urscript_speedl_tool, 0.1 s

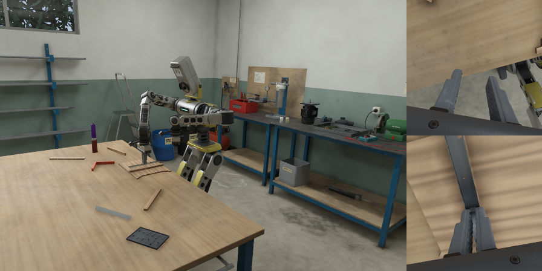R -368 650 1788, 0 100 0, -59 0 81, 7. L -148 536 1616, 0 100 0, -11 0 99, 34. Base. Camera 708, 1 25 97, 100 -3 0

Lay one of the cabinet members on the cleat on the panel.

speedl(in_tool([-0.003, 0.005, 0.018, -0.03, -0.01, 0.01]), a=5) # right
rq_move(246) # right
speedl(in_tool([0.000, 0.000, 0.000, 0.00, 0.00, 0.00]), a=5) # left
rq_move(176) # left
set_base([0.000, 0.000, 0.00])
